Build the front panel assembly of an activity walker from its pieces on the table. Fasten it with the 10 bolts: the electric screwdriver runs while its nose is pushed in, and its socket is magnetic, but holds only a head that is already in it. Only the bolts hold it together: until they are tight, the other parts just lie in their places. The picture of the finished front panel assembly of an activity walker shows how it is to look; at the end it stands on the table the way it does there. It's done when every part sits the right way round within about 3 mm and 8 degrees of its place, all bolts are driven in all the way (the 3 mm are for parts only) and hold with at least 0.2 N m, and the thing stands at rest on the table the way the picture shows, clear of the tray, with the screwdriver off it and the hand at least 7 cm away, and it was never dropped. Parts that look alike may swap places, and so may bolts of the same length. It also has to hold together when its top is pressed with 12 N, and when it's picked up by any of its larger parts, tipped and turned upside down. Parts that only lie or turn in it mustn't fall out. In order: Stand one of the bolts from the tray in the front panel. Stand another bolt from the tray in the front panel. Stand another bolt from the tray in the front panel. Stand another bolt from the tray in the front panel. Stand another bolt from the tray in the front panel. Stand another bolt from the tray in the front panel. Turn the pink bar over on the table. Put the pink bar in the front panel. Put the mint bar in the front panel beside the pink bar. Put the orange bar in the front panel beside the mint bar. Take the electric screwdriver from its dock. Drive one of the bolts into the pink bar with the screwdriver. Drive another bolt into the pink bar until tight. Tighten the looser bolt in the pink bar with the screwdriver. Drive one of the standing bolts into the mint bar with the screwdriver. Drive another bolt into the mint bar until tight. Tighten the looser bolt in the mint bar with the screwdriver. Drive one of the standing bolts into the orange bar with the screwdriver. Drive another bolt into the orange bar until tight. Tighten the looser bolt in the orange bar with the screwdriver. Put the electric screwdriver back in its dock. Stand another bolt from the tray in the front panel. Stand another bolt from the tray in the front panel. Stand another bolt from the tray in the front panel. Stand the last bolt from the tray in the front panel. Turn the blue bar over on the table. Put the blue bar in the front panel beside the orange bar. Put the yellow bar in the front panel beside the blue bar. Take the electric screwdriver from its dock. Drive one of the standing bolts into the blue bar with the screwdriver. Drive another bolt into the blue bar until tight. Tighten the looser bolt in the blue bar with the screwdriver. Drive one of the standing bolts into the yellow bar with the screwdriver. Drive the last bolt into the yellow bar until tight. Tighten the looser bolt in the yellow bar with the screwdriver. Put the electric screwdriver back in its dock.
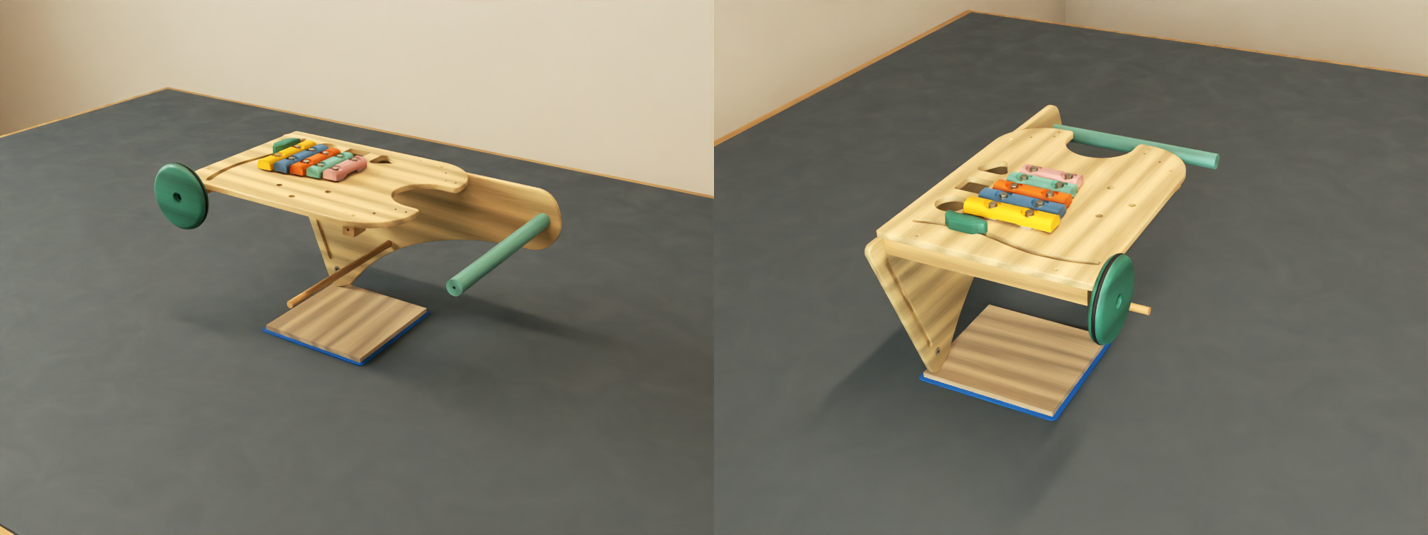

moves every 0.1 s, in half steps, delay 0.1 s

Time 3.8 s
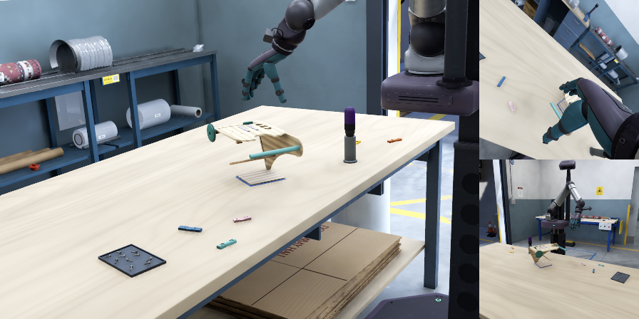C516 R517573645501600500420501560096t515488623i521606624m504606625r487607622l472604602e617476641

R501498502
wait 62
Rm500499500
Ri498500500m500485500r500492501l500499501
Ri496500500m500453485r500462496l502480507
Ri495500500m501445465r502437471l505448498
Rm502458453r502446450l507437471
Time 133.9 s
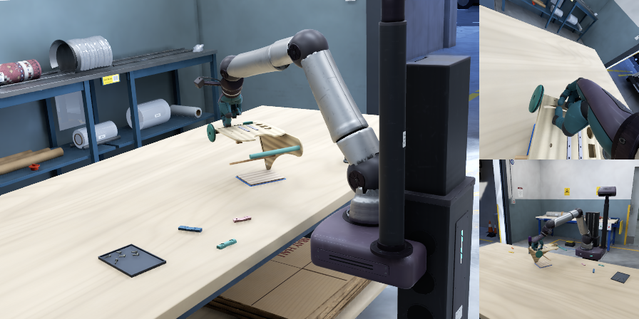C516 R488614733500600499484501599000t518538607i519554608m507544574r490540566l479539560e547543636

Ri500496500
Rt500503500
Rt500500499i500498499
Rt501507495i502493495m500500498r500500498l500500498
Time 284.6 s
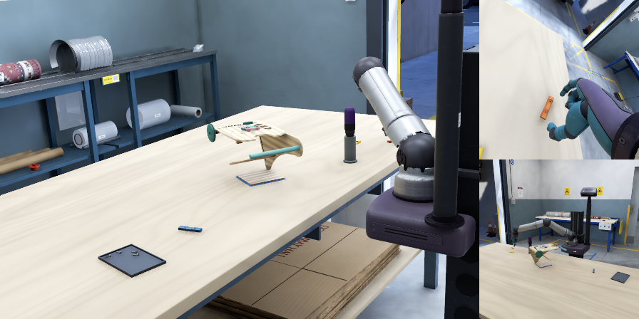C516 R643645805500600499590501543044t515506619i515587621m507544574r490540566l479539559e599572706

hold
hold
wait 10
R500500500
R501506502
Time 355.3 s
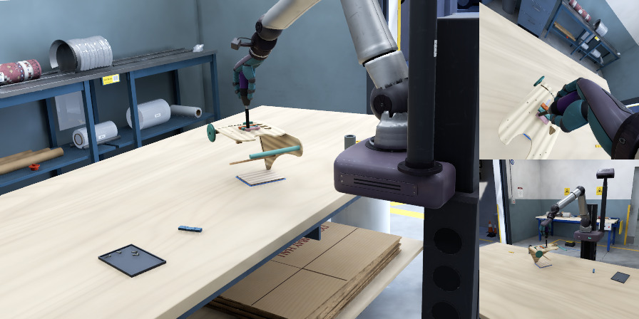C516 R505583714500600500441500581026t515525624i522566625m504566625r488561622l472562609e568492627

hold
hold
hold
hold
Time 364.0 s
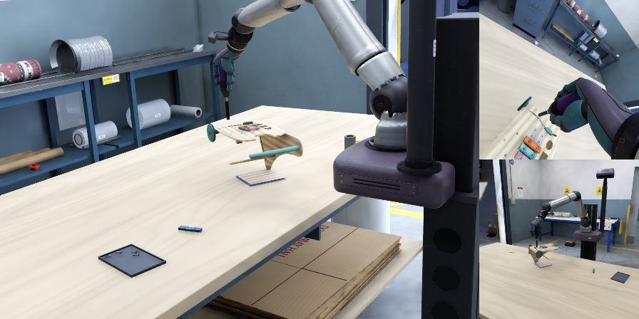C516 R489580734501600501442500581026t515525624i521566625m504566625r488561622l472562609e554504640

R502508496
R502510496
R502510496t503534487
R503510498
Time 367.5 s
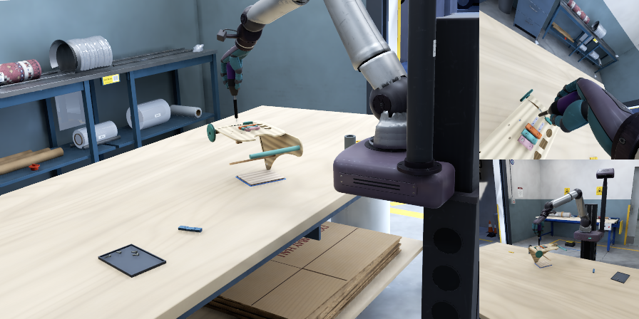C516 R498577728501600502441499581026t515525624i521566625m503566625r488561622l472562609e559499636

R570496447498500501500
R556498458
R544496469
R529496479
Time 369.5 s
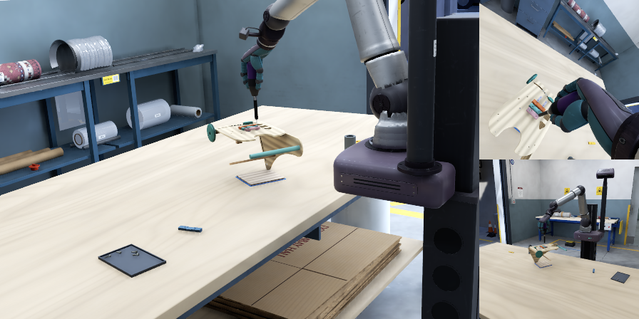C516 R512577717501600501441500581026t515525624i521566625m503566625r488561622l472562609e571491625

R498512494
R501510497
R502506499
hold
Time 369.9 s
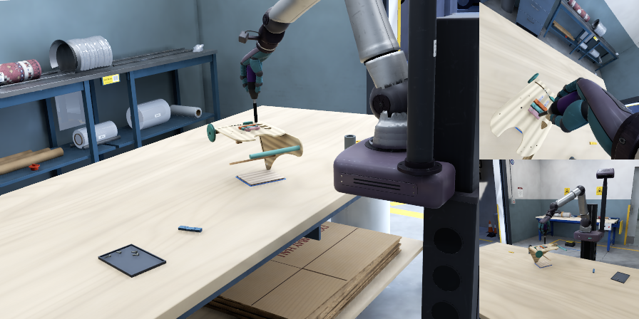C516 R511579716501600501441500581026t515525624i521566625m503566625r488561622l472562609e571491625

R500500500
hold
hold
R502498496
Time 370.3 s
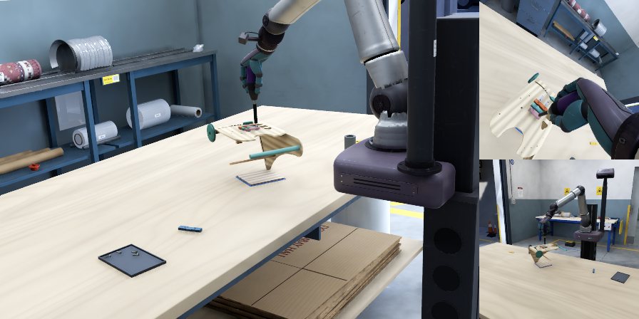C516 R511580716501600501441500581026t515525624i521566625m503566625r488561622l472562609e571491626

R505498497
hold
R504498499
R501500502
R500500500
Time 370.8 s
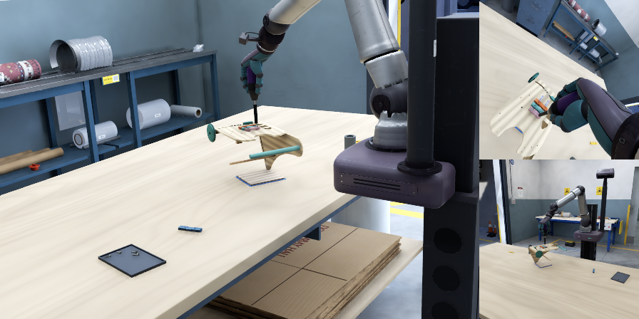C516 R511580716501600501441500581026t515525624i521566625m503566625r488561622l472562609e571491626

hold
R502498496
hold
R506498498
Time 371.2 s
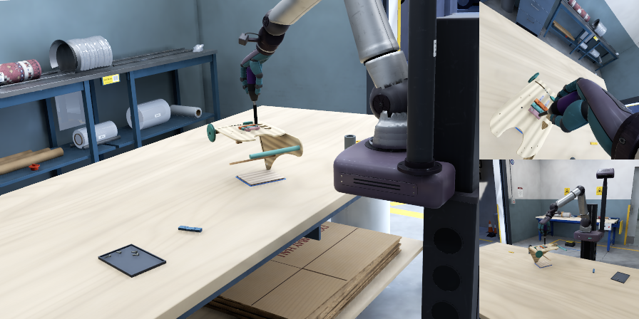C516 R511581716501600501441500581026t515525624i521566625m503566625r488561622l472562609e570491626

hold
R503498501
hold
hold
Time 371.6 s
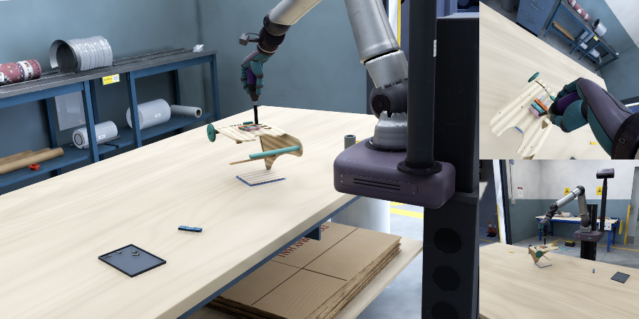C516 R511581716501600501441500581026t515525624i521566625m503566625r488561622l472562609e571491626

hold
R502496499
hold
hold
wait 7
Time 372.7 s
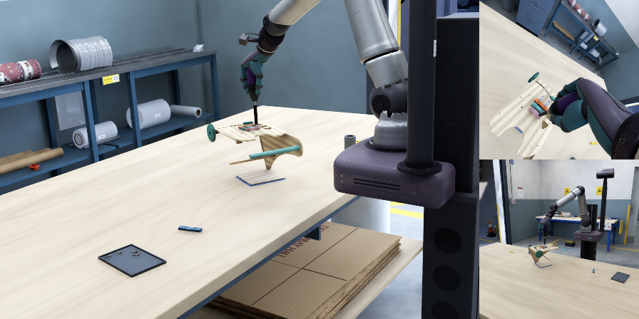C516 R511581716501600501441500581026t515525624i521566625m503566625r488561622l472562609e571491626

R503498501
R503500501
R503502501
R503502501
R502502499
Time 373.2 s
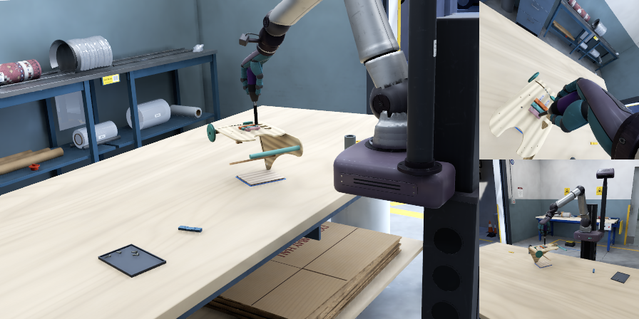C516 R511581716501600501441500581026t515525624i521566625m503566625r488561622l472562609e570491626

hold
R502500499
R501498497
R503498498
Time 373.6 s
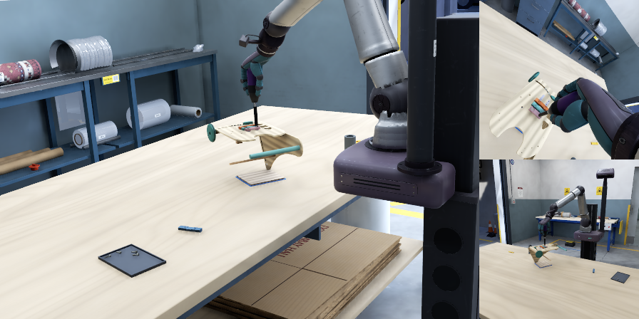C516 R511582716501600501441500581026t515525624i521566625m503566625r488561622l472562609e570491627

hold
R506498501
R504498502
R501498502
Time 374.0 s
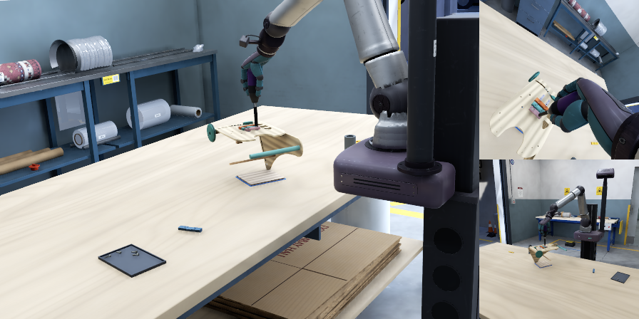C516 R512582716501600501441500581026t515525624i521566625m503566625r488561622l472562609e570491627

hold
R501498497
hold
R503498498
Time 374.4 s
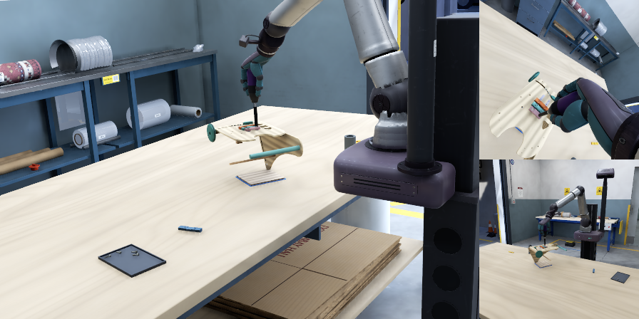C516 R511582716501600501441500581026t515525624i521566625m503566625r488561622l472562609e570491627

hold
hold
hold
hold
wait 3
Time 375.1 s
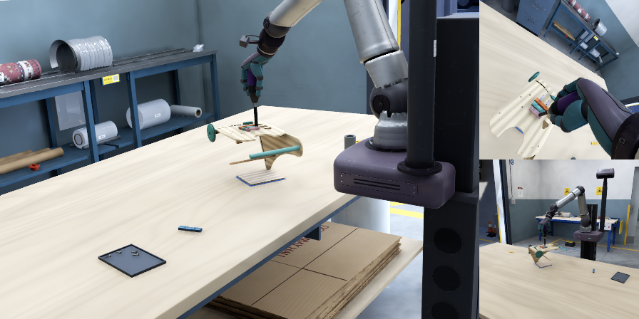C516 R511582716501600501441500581026t515525624i521566625m503566625r488561622l472562609e570491627

hold
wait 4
R502502499
R502504499
R502506499
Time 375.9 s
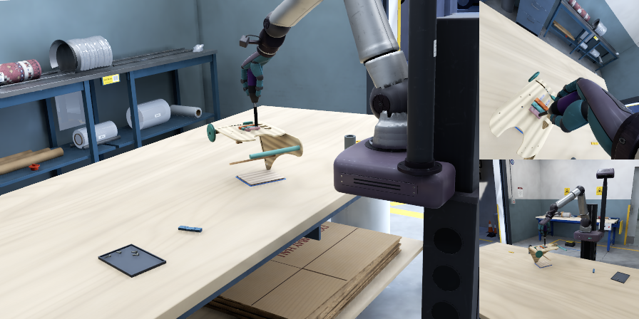C516 R511582716501600501441499581026t515525624i521566625m503566625r488561622l472562609e570491627

R503508501
R501510502
R502510499
hold
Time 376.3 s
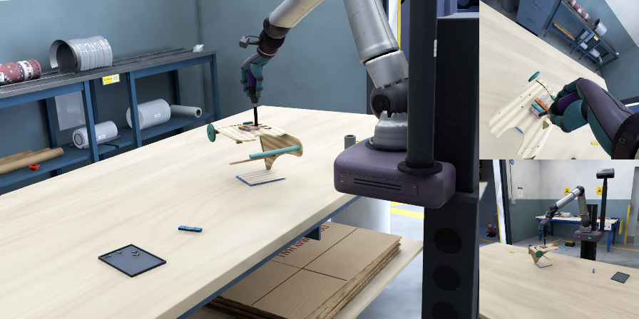C516 R511583717501600501441500581026t515525624i521566625m503566625r488561622l472562609e570491627

R503508498
hold
R502508499
R502508499
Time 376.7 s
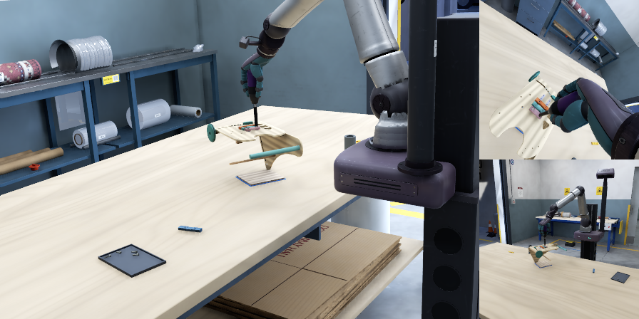C516 R511583716501600501441500581026t514525624i521566625m503566625r488561622l472562609e570492627

R502510499
hold
hold
hold
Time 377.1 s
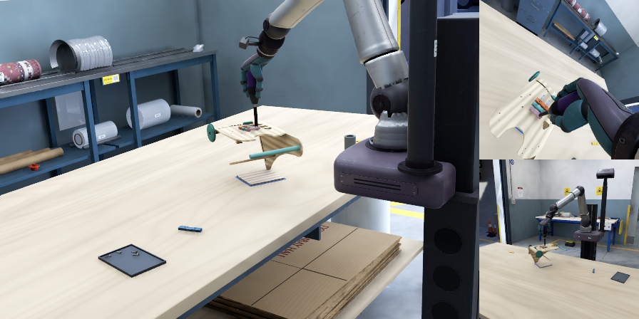C516 R511583716501600501441500581026t514525624i521566625m503566625r488561622l472562609e570492627

R503506501
hold
hold
R503508498
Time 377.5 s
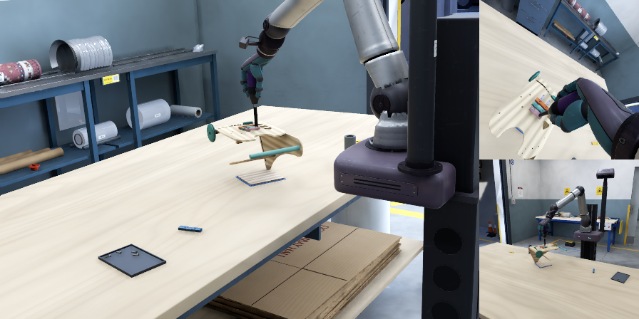C516 R511583717501600501441500581026t514525624i521566625m503566625r488561622l472562609e570492627

hold
hold
Rt504534487
hold
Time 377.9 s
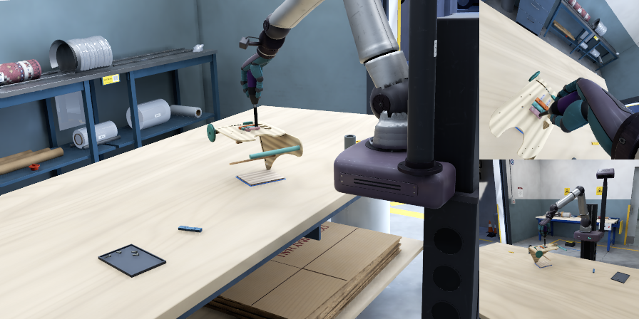C516 R511583716501600501441500581026t514525624i521566625m503566625r488561622l472562609e570492627

hold
hold
hold
hold
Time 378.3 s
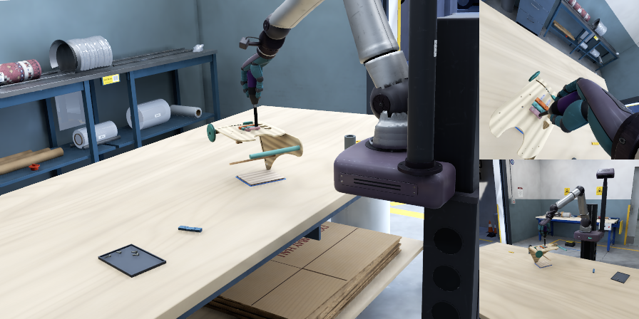C516 R511583716501600501441500581026t514525624i521566625m503566625r488561622l472562609e570492627

R502508499
hold
R503508498
R504508499
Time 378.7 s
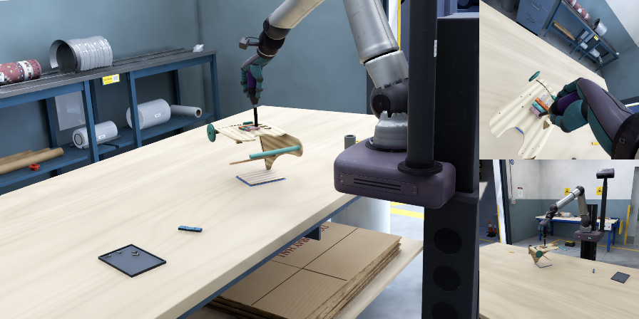C516 R511584716501600501441500581026t514525624i521566625m503566625r488561622l472562609e570492627

hold
R502508499
hold
hold
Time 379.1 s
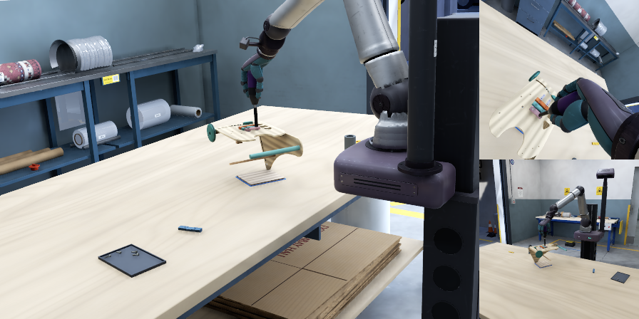C516 R511584716501600501441499581026t514525624i521566625m503566625r488561622l472562609e570492627

hold
hold
R503508498
hold
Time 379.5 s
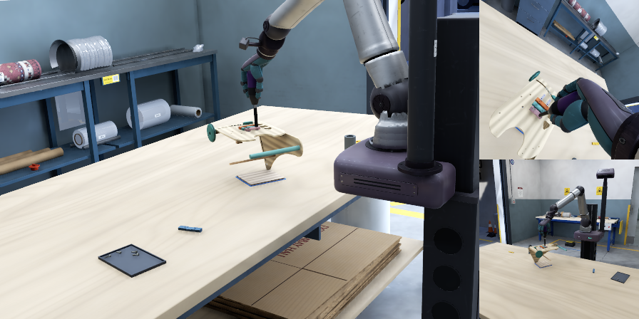C516 R511584716501600501441500581026t514525624i521566625m503566625r488561622l472562609e570492627

hold
R503508501
hold
R503510501
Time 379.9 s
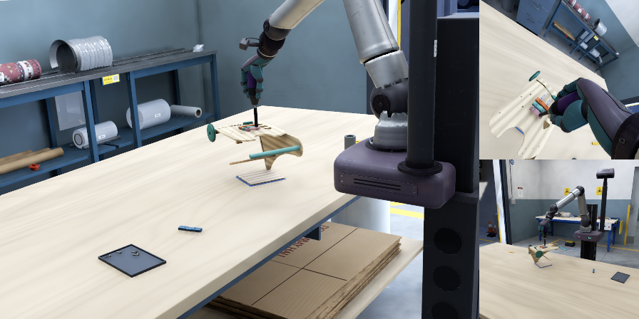C516 R511584716501600501441499581026t514525624i521566625m503566625r488561622l472562609e570492627

hold
hold
hold
hold
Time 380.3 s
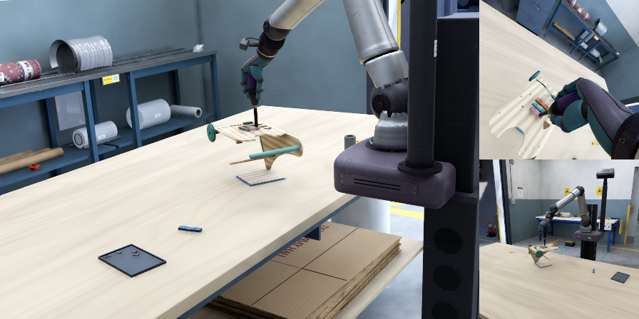C516 R511584717501600501441500581026t514525624i521566625m503566625r488561622l472562609e570492628

hold
hold
hold
hold
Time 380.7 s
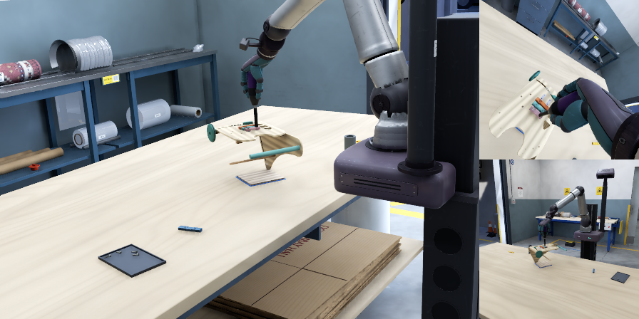C516 R511584717501600501441500581026t514525624i521566625m503566625r488561622l472562609e570492628

hold
hold
hold
hold
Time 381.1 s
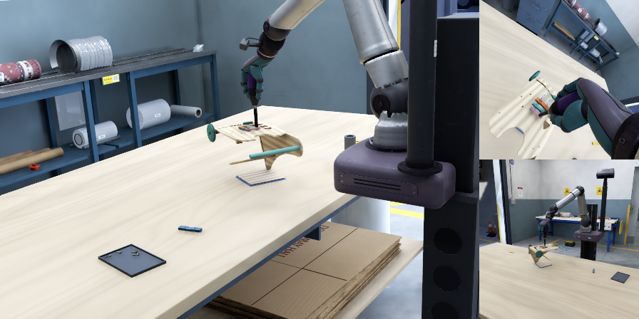C516 R511584717501600501441500581026t514525624i521566625m503566625r488561622l472562609e570492628

Rt511535487i499481493m501487495
Rt517535487i498483494
R504508499m501488495
Rt509536486
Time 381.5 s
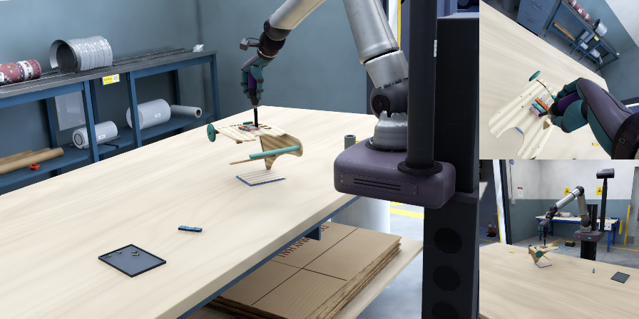C516 R511584717501600501441499581026t516525624i520566625m504565625r488561622l472562609e570492628

Rt505535486m501490496
hold
hold
hold
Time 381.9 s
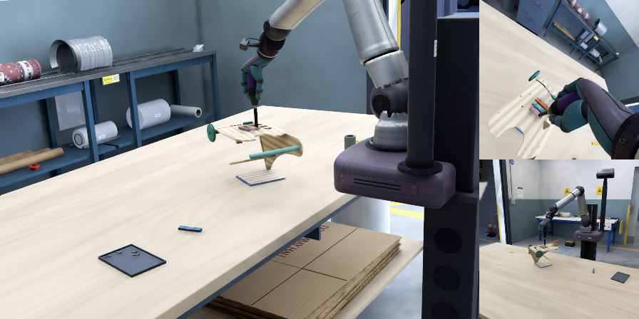C516 R511584717501600501441499581026t516525624i520566625m504565625r488561622l472562609e570492628

R502504499t503535487
R502496499
R502492499
R502492499
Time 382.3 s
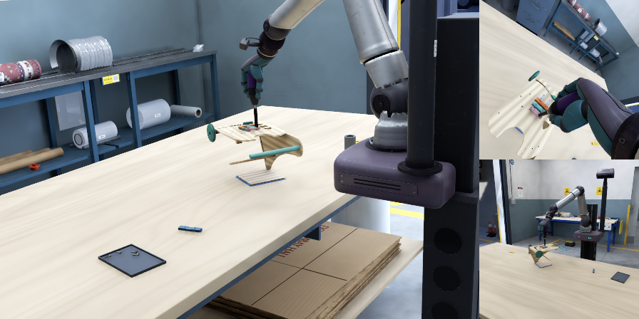C516 R511583717501600501441500581026t516525624i520566625m504565625r488561622l472562609e570492627

R502494499500498500500
R503494498501492502500
R503492498501488502500
R503492498501486502500t502535487
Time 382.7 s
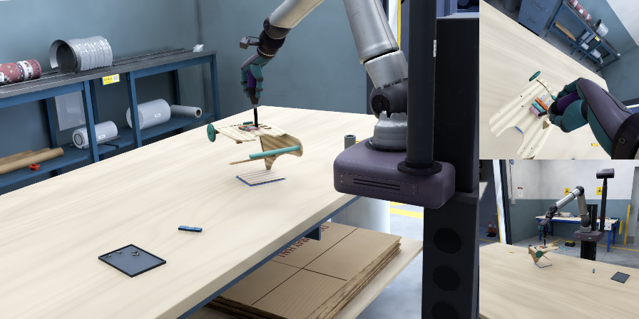C516 R511583717501600501438500579026t516525624i520566625m504565625r488561622l472562609e571491628

R502492499500496500500
R502492499500514500500
R500492500500520500500
R502494499501512502500
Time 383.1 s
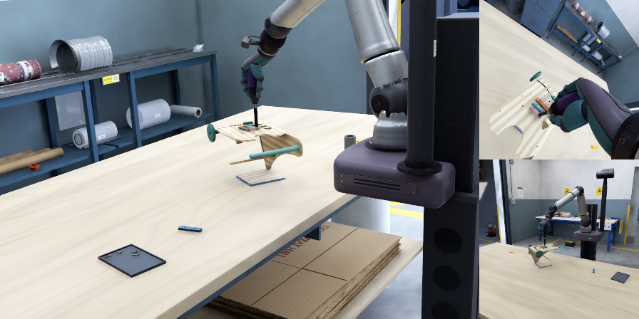C516 R512583717501600501440500580026t515525624i520566625m504566625r488561622l472562609e571491628

hold
R503498498500498500500
hold
R502498499
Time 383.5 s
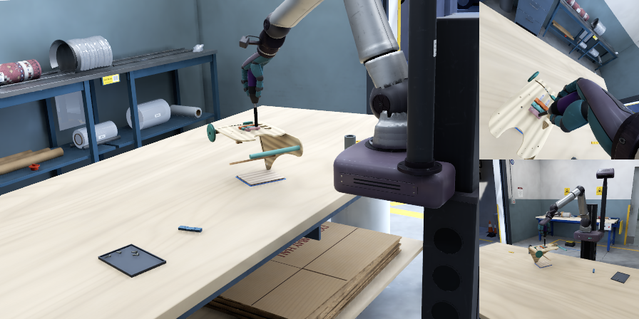C516 R511583716501600501442499581026t515525624i520566625m504566625r488561622l472562609e570491627

hold
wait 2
R501496497
R493486493
R482474488
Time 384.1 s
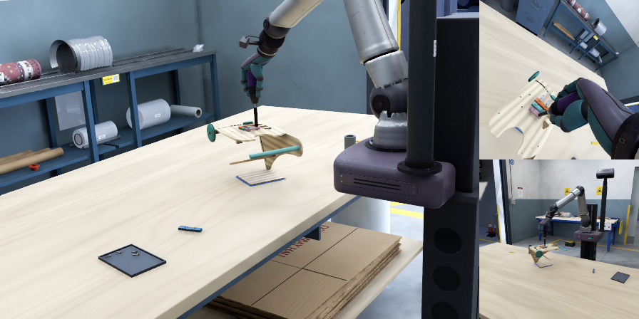C516 R511583717501600501442500581026t515525624i520566625m504566625r488561622l472562609e570491627

R473476484
R466486482t502534486
R471496485
R481498489
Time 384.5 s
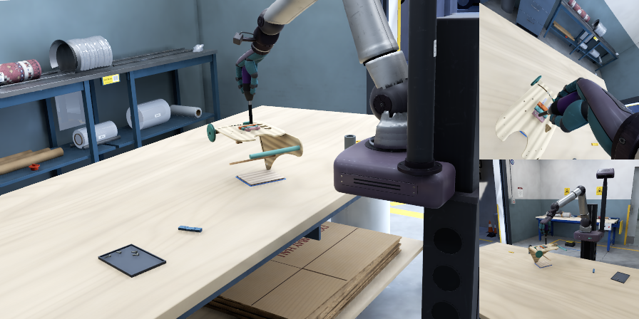C516 R506580714501600501442500581026t515525624i520566625m504566625r488561622l472562609e569491625

hold
Rt503534487
R502496499
hold
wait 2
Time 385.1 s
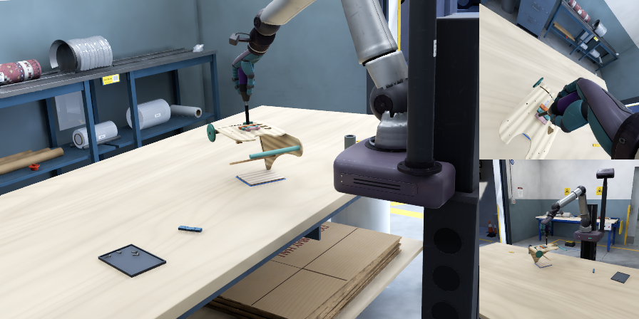C516 R505580713501600501442500581026t514525624i520566625m504566625r488561622l472562609e568491624

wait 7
R503502501
R501506502
R501510502
R501510502
R503508501
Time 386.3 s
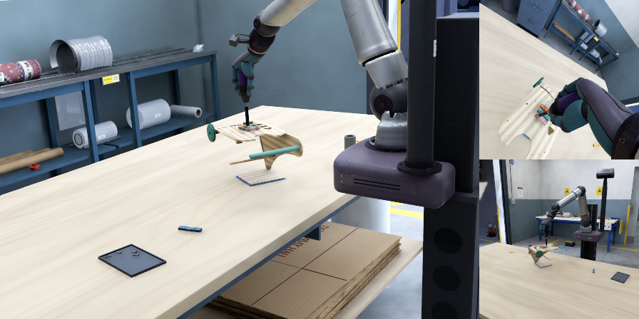C516 R504581713501600501442500581026t514525624i520566625m504566625r488561622l472562609e567492625

R502506499
R502504499
R502502499
R502502499
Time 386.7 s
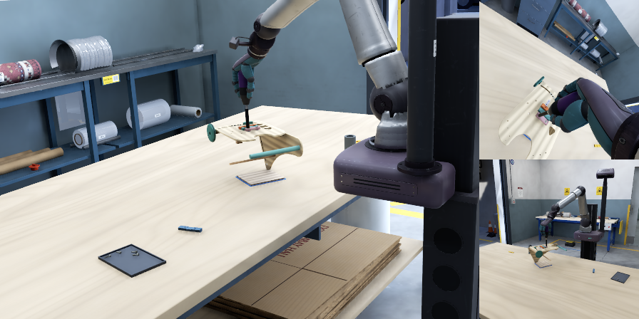C516 R504583714501600501442500581026t514525624i520566625m504566625r488561622l472562609e567492626

R502502499
R502504499i500480493
hold
R503506501
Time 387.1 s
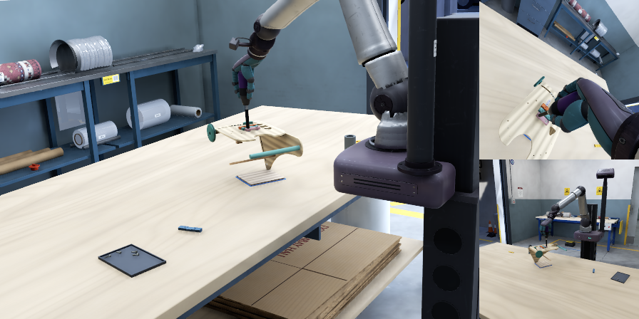C516 R504583713501600501442500581026t514525624i520566625m504566625r488561622l472562609e566492626

hold
R503508498
hold
R503508498
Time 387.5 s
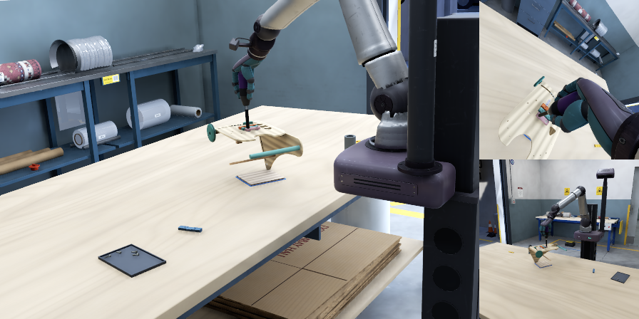C516 R504584714501600501442500581026t514525624i520566625m504566625r488561622l472562609e566492626

hold
Rt504534487
hold
hold
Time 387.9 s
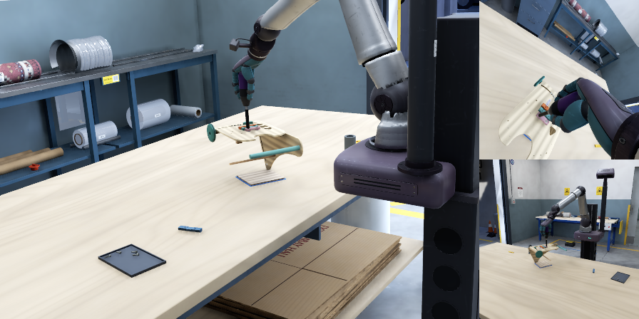C516 R504584714501600501442499581026t514525624i520566625m504566625r488561622l472562609e566492626

hold
R502508499
hold
hold
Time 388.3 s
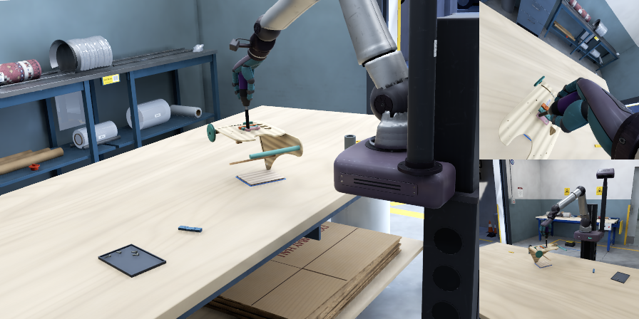C516 R504584714501600501442499581026t514525624i520566625m504566625r488561622l472562609e566492626

hold
Rt505535487
R504506499
R506508501t511535487m500488495
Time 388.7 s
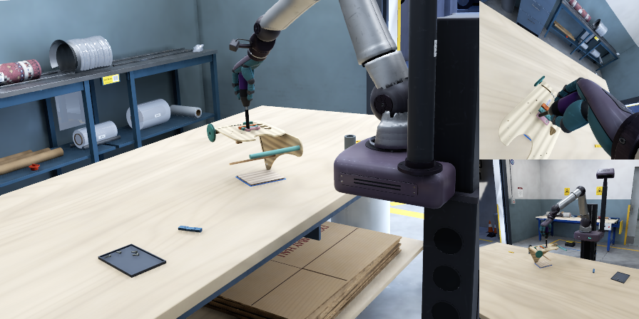C516 R504584713501600501441500581026t509525624i521565625m504567625r488561622l472562609e566492626

Rt517535487i499484494m500487495
hold
Ri499482493m501489496
Ri499481493
